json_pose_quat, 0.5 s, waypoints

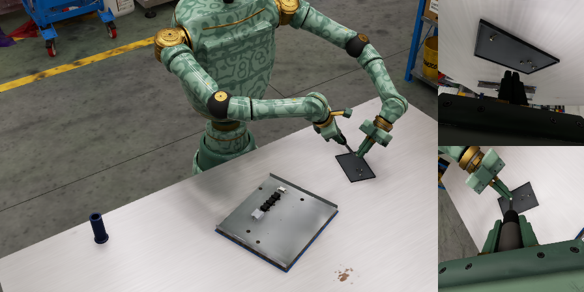R 537 138 192, 0 57 -82, 86 -42 -29, 29. L 540 251 55, 0 -67 -74, 100 -1 0, 2. Base. Camera 1606 -897 1380, -68 36 -64, 51 86 -5
{"right": {"position": [0.537, 0.138, 0.192], "rotation": [0.259, -0.829, -0.472, -0.151], "gripper": 0.029}, "left": {"position": [0.540, 0.251, 0.055], "rotation": [0.254, 0.662, 0.658, -0.256], "gripper": 0.002}, "base": [0.000, 0.000, 0.000]}

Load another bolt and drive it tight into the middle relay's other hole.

{"right": {"position": [0.537, 0.138, 0.193], "rotation": [0.260, -0.829, -0.472, -0.151], "gripper": 0.000}, "left": {"position": [0.538, 0.242, 0.061], "rotation": [0.255, 0.660, 0.657, -0.260], "gripper": 0.000}}
